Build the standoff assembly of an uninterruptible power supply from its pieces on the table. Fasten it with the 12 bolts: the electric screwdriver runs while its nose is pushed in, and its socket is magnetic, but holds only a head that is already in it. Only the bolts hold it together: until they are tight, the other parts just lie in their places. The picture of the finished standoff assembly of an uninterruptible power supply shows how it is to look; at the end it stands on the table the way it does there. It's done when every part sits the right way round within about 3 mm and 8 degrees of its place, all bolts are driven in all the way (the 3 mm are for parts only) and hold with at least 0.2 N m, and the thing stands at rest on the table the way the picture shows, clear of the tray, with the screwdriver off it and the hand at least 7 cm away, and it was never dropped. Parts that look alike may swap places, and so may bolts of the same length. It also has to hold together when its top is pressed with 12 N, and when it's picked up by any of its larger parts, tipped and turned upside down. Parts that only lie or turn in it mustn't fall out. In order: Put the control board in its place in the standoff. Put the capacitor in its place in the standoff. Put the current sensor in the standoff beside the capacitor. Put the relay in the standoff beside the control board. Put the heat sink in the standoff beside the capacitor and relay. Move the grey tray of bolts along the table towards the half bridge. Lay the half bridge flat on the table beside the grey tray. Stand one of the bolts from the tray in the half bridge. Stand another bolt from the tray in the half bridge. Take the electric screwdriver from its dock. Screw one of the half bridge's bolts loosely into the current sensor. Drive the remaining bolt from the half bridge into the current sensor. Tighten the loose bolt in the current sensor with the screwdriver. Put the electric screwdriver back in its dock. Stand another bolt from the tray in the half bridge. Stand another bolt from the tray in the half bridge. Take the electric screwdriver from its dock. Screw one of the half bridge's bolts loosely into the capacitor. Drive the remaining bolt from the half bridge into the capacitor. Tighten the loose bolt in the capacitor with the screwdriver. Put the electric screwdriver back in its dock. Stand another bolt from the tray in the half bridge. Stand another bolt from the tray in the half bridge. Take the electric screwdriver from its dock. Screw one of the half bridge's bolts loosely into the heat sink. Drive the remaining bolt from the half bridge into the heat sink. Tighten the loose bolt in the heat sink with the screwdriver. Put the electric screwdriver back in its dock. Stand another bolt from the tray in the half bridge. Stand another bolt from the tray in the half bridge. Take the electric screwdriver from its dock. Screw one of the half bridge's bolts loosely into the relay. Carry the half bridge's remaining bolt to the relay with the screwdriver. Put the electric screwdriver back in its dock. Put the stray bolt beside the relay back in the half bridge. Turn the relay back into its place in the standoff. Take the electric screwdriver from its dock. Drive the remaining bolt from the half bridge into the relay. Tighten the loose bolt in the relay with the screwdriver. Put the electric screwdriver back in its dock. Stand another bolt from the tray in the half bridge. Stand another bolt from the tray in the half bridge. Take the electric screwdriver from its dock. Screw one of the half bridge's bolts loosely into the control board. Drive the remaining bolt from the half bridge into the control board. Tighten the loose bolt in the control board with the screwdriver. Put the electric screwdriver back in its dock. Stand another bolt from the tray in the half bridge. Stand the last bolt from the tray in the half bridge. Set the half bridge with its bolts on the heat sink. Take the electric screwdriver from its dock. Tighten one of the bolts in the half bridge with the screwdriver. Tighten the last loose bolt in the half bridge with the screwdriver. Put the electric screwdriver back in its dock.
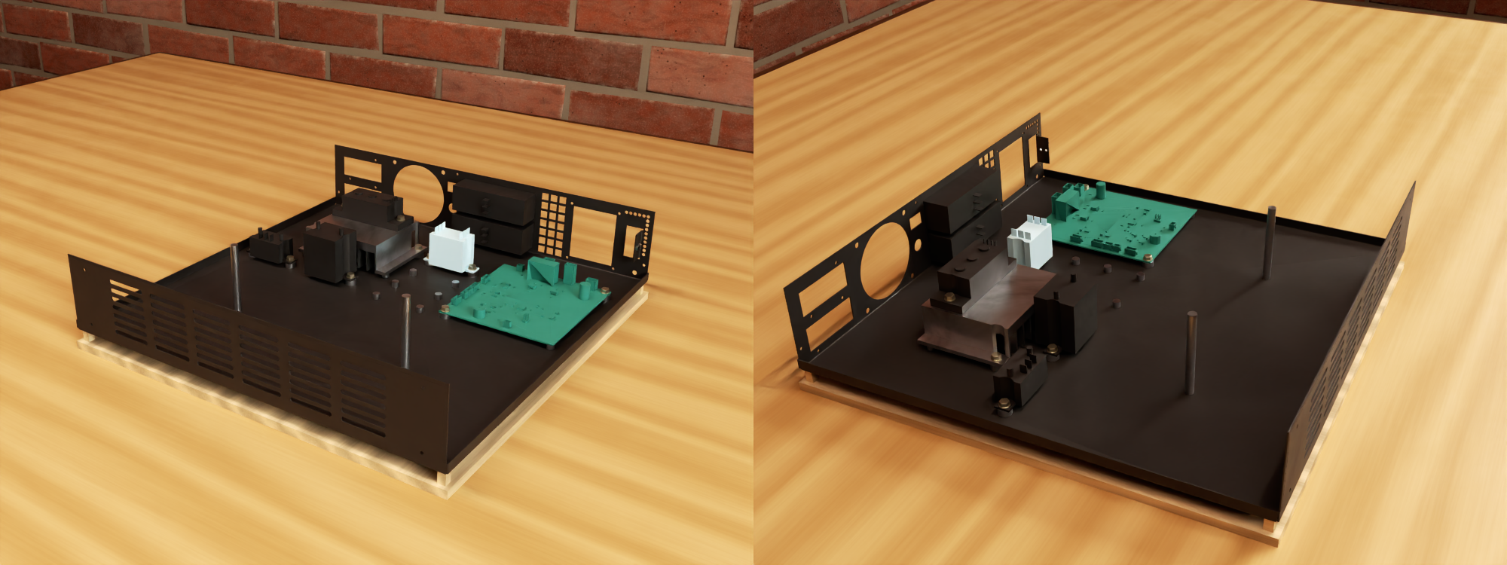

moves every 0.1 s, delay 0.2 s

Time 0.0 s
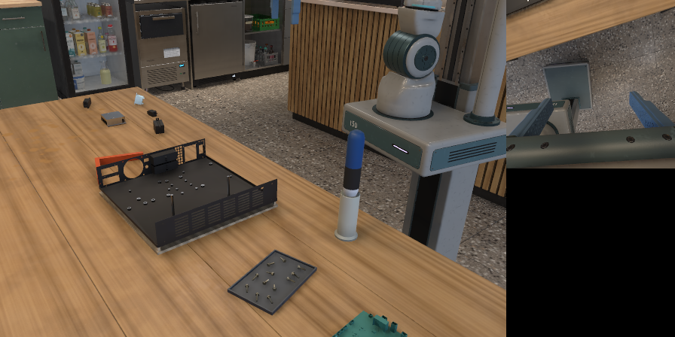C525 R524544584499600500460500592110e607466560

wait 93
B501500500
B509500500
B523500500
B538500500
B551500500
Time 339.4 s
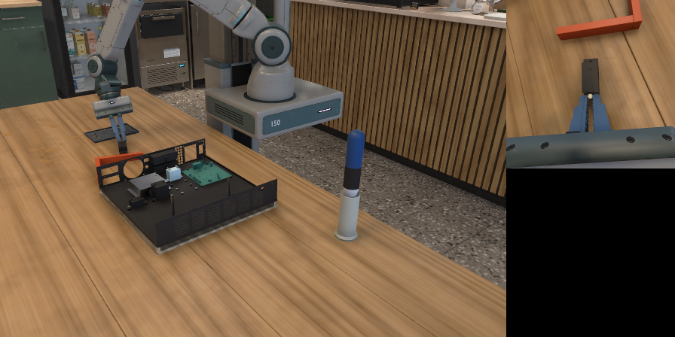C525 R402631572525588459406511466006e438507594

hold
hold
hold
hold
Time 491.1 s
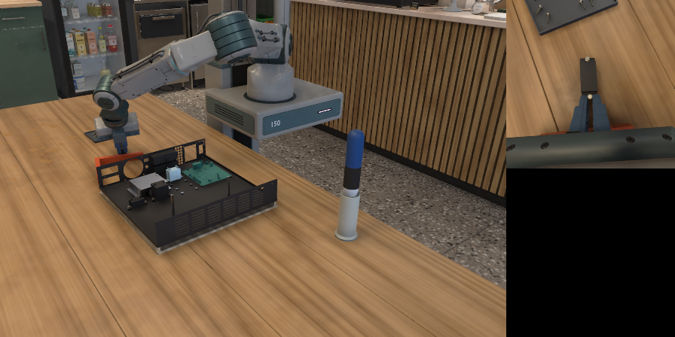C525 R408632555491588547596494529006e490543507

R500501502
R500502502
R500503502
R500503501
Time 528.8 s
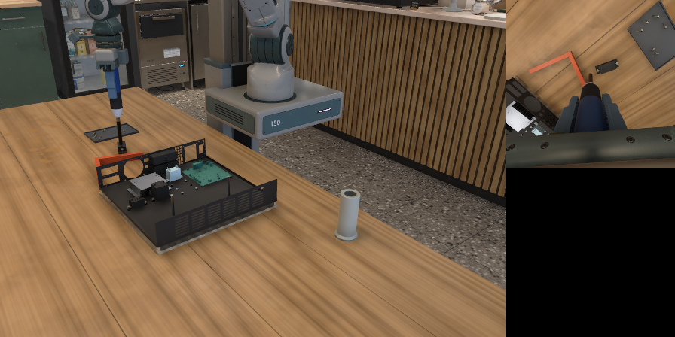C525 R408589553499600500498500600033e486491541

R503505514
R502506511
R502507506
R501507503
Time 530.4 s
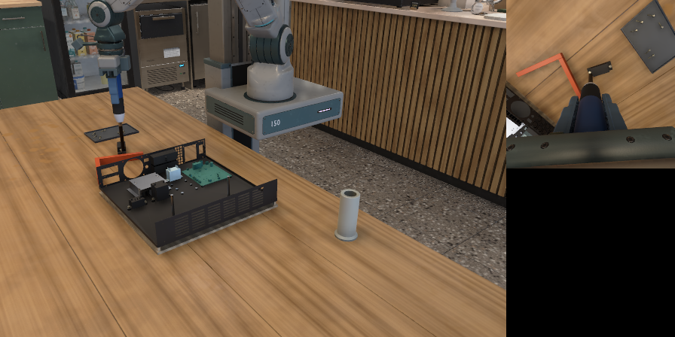C525 R407594558499600500498500600033e482492542

R498502499
R499501500
R499501499
hold
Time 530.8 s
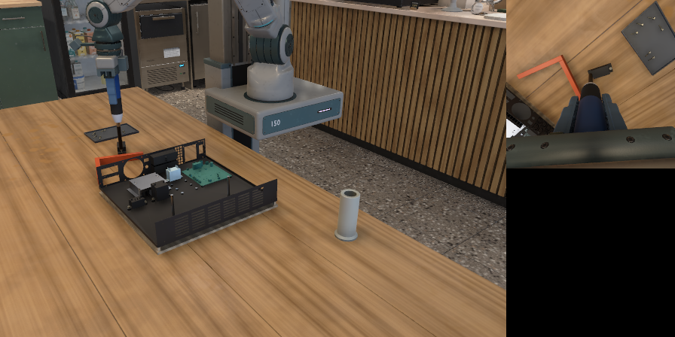C525 R406595558499600500498500600033e481492542

hold
hold
hold
hold
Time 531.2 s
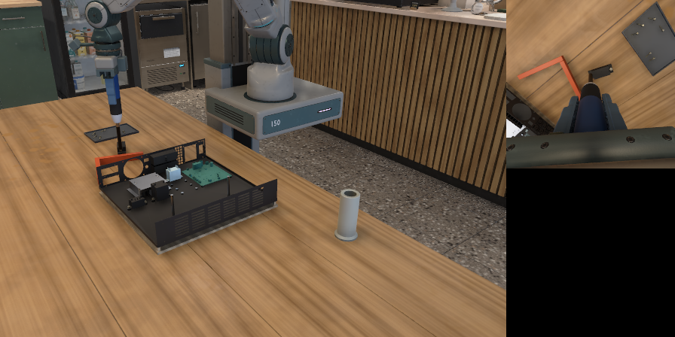C525 R406595558499600500498500600033e481493541

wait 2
R500500500
R501499500
R501497501500498500500
R502497501500491500500e501498501
R501498501500485500500
R501500500500487500500
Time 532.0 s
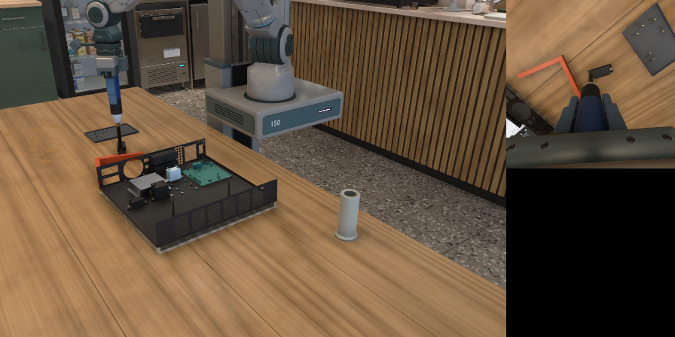C525 R406595558499600500495500600033e481492542

R500501500
R499501500
R498501499
R498501499
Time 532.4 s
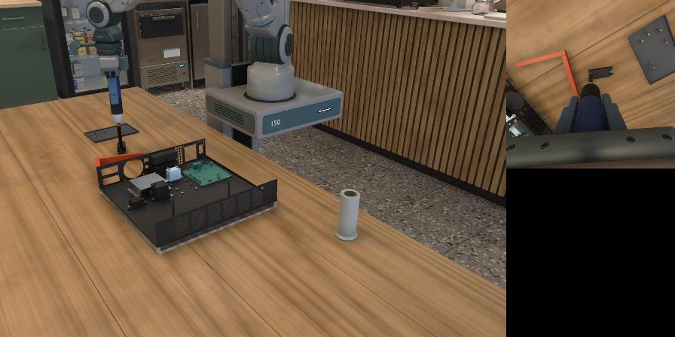C525 R406595558499600500481500598033e481491543

hold
hold
hold
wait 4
R500500500
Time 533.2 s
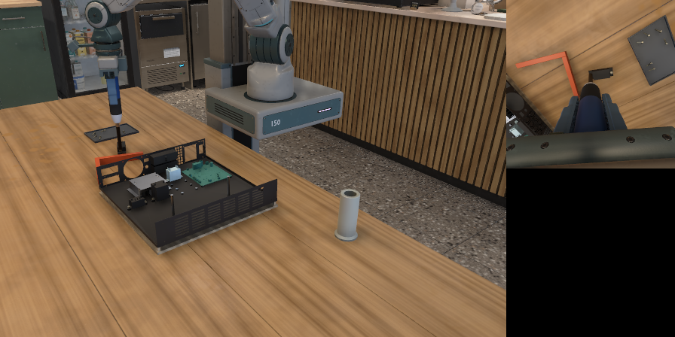C525 R406595557499600500481500598033e481492542

R501498501500498500500
R501498501500492500500
R502498501500485500500
R501499501500487500500
R500500501
R499500500500498500500
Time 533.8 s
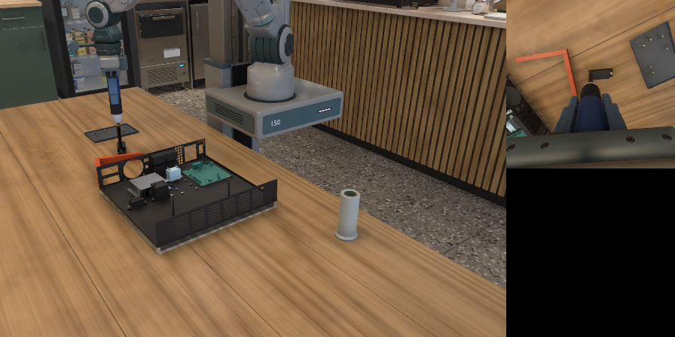C525 R406595558499600500471500596033e481491544

R498500499
hold
R499500499
hold
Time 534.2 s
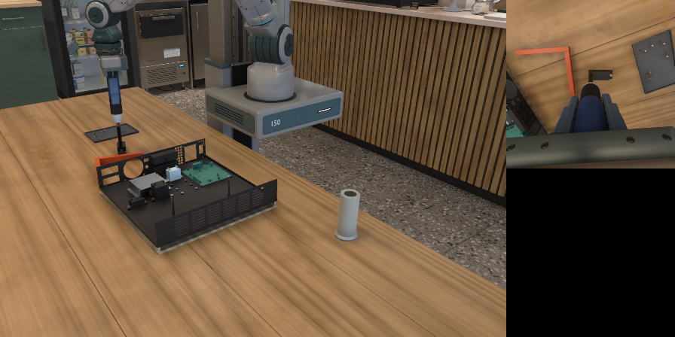C525 R406595558499600500465500594033e480490545

hold
hold
hold
hold
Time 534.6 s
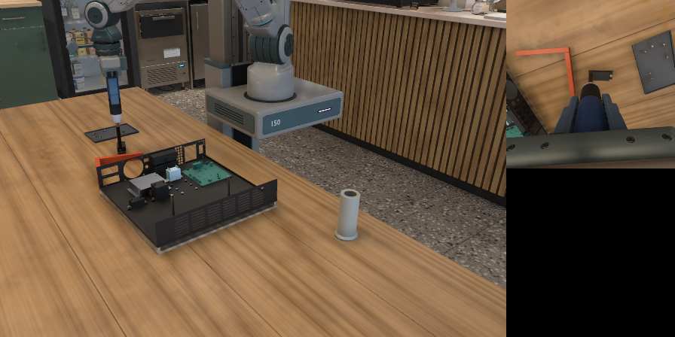C525 R405595558499600500465500594033e480491544

hold
R501499500
R501498500500499500500
R502497500500493500500
R502498500500486500500
R501499501500486500500
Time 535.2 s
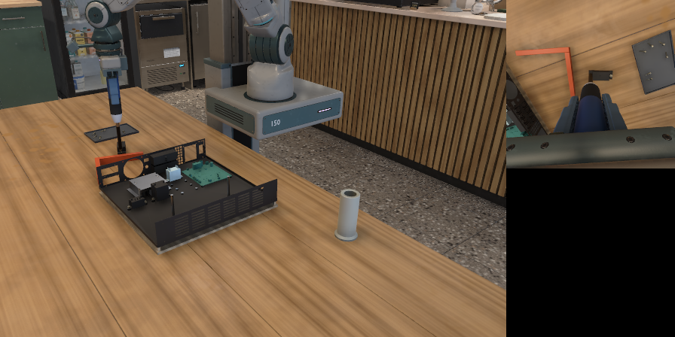C525 R406595558499600500465500594033e480490544

R500501501
R499501500500498500500
R498501499
hold
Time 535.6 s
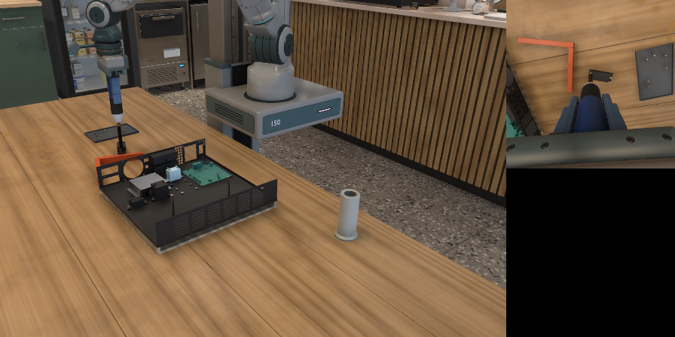C525 R406595558499600500451500587033e480489546

hold
hold
hold
hold
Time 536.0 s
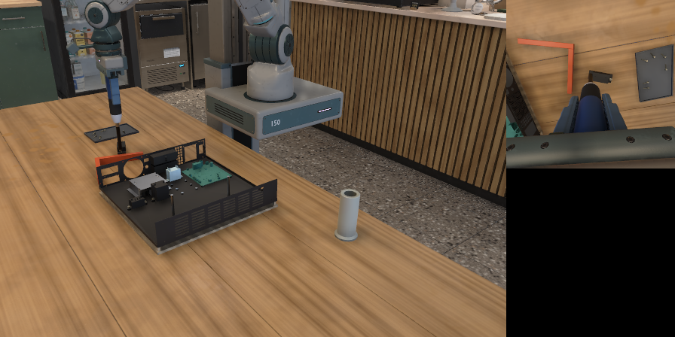C525 R405595557499600500451499587033e480490546

hold
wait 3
R501498500500498500500
R502497500500494500500
R502497500500487500500
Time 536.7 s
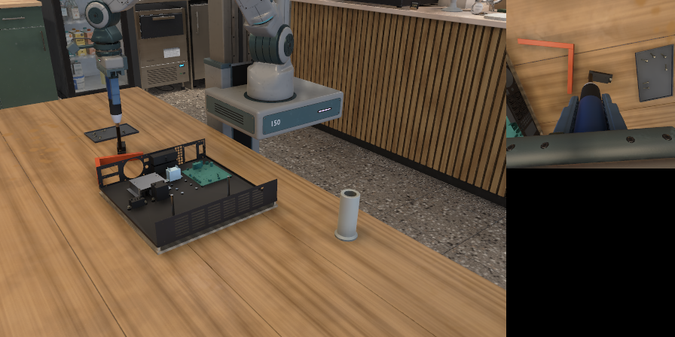C525 R405595557499600500451499587033e480489546

R501498501499486500500
R500500500499491500500
R499501500500497500500
R498501499
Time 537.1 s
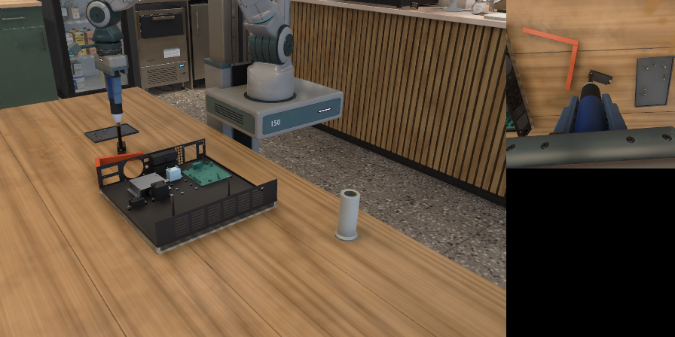C525 R406595557499600499438500578033e480488548

R498501499
hold
hold
hold
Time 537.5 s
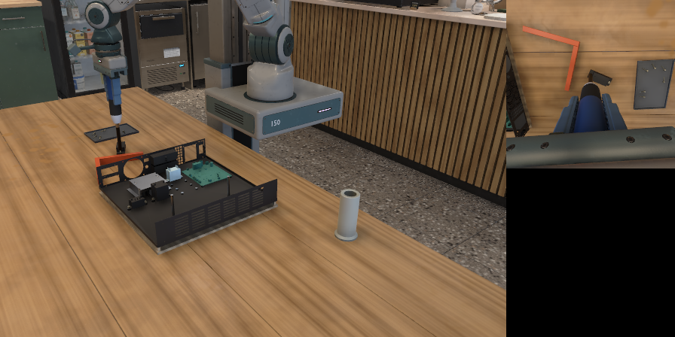C525 R405595557499600500437500577033e479488548

hold
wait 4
R500497500
R500495501
R500491500
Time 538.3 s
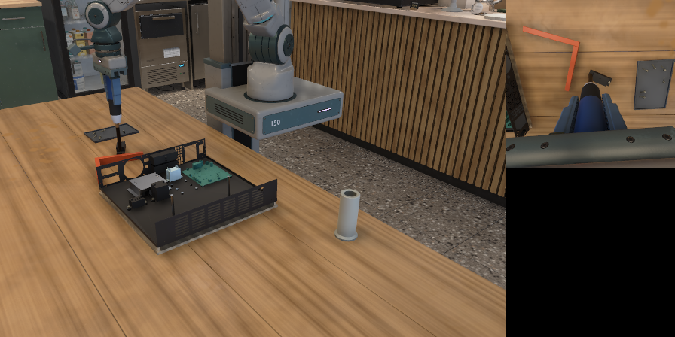C525 R405595557499600500437500577033e479488548

R500487500
R503479492500496500500
R506471481500489500500
R511467468500482500500e523489504
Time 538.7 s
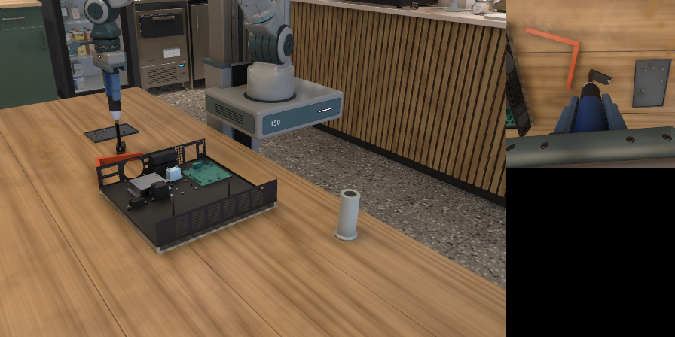C525 R405592557499600500437500577033e480487549

R514467461500477500500
R517473456500474500500
R519479454500472500500
R521488451500471500500
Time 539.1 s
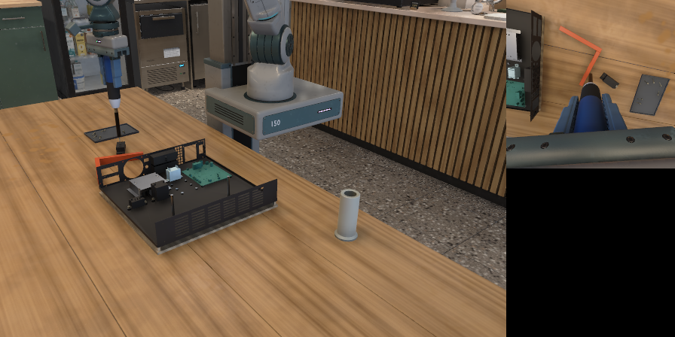C525 R410579544499600500418500558033e489483551

R521494449499470500500
R521498448499469500500
R521500448500469500500
R522500447500469500500e506508484
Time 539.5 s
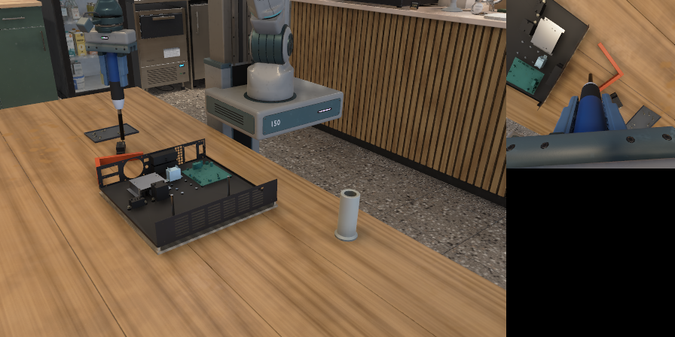C525 R418575523499600499402500520033e495481551

R521499445500469500500
R520498446499469500500
R520499447500469500500
R517502453500472500500
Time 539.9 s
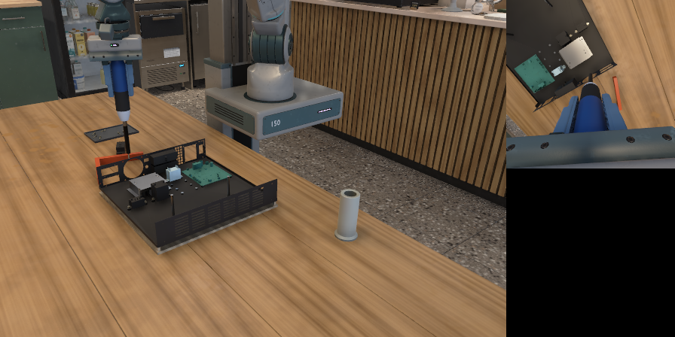C525 R427575501499600500403499475033e497484546

R515506461500477500500
R510512475499485500500
R505516488499493500500
R501516497
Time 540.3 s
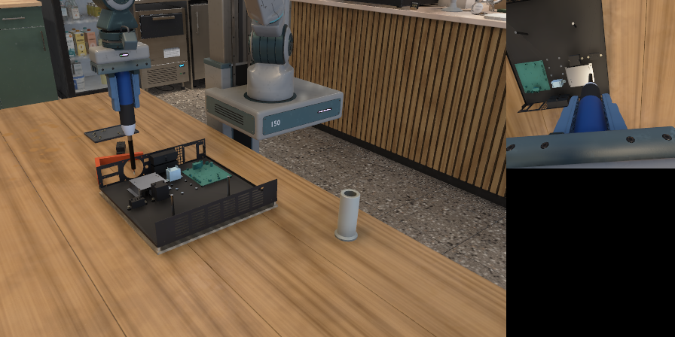C525 R433576484500600500417500444033e497489539

R500512501
R500506502500500500500
R500502501
hold
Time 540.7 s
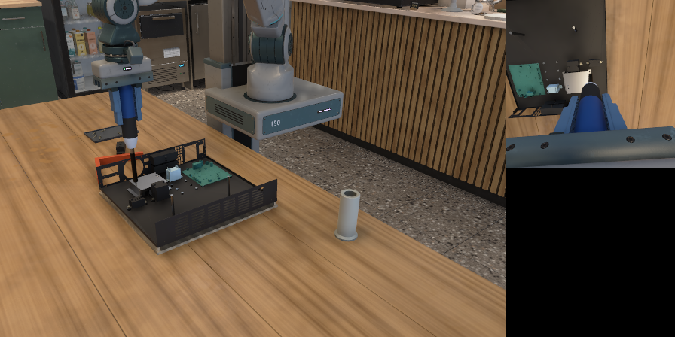C525 R434583481500600499421499439033e496491536

hold
hold
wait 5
R500502501
R500506501
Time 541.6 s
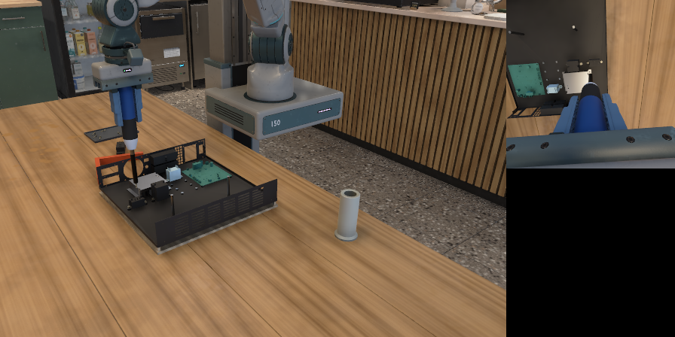C525 R434583481500600499421499439033e496491536

R500510502
R501511502
R501509501
R501507500
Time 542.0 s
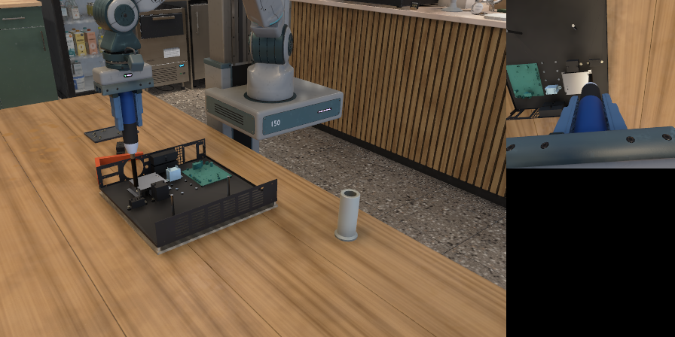C525 R434586481500600499421499439033e495492535

R501505500
R501503501
R500501501
R500500500
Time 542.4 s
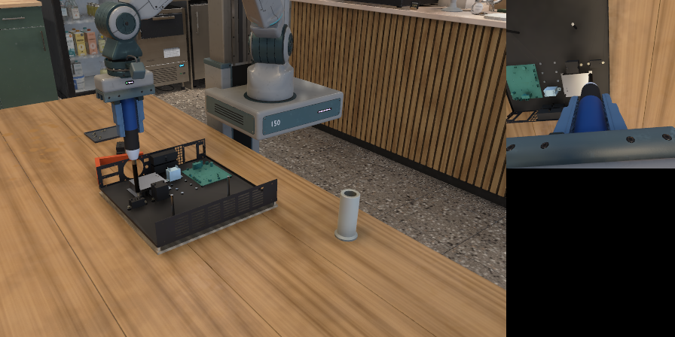C525 R434590482500600499421499439033e495493535

hold
hold
hold
hold
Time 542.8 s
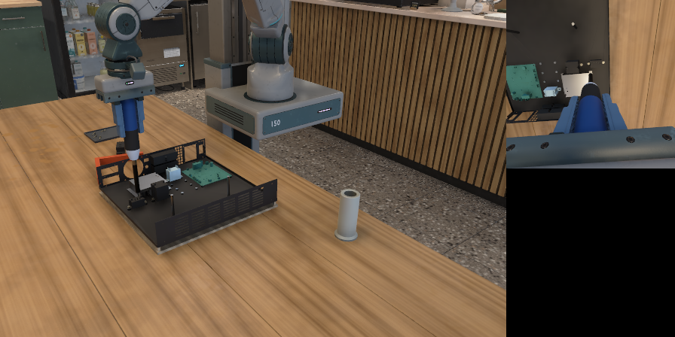C525 R434590482500600499421500439033e495493534

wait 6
R500498500
R500497500
hold
R500497500
hold
R500499500
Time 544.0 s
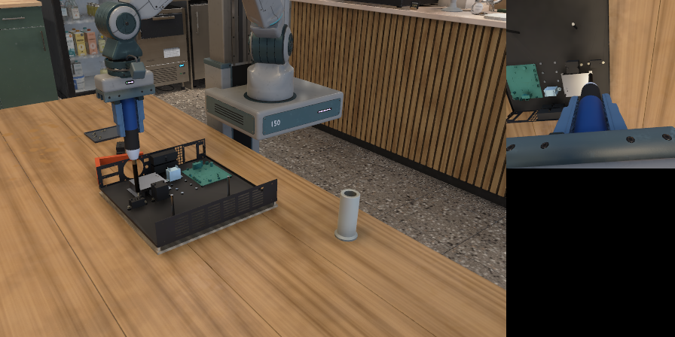C525 R434589482500600499421499439033e495493535

R501501500
R501502500
hold
R500500500
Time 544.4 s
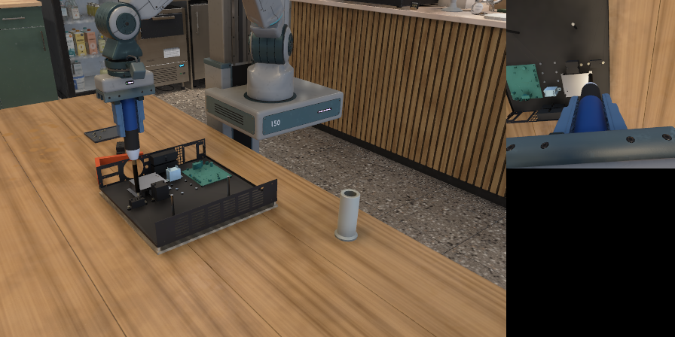C525 R435590482500600499421499439033e495493535

R500500500
hold
hold
hold
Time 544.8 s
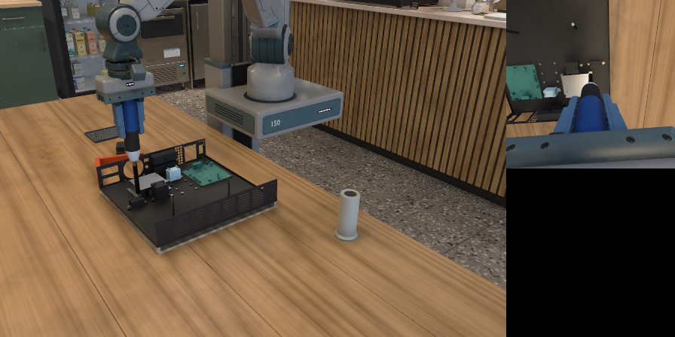C525 R435590482500600499421499439033e495493534

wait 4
R500499500
R500500500
R500501500
R500502500
R500502500
R500502500
hold
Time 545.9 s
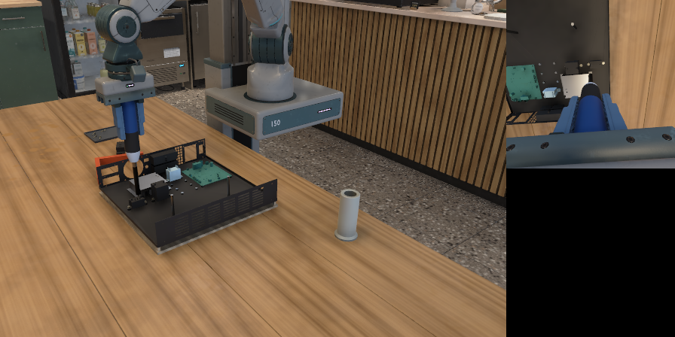C525 R434591481500600499421499439033e494494534

hold
R500500500
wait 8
R500501500
R500502500
R500503500
R500504500
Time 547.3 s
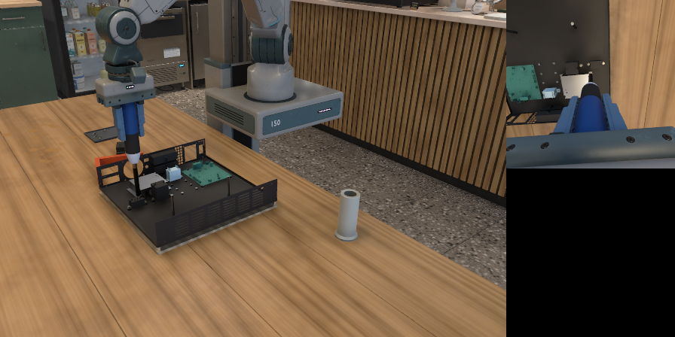C525 R434592482500600499421500439033e494494534

R500504500
hold
R500503500
hold
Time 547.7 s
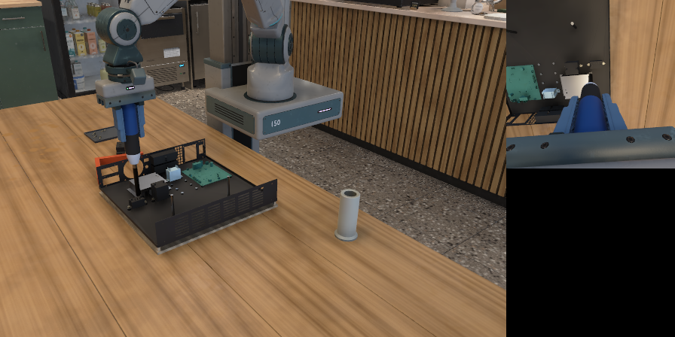C525 R434592482500600499421500439033e494494534

hold
hold
R500501500
R500500500
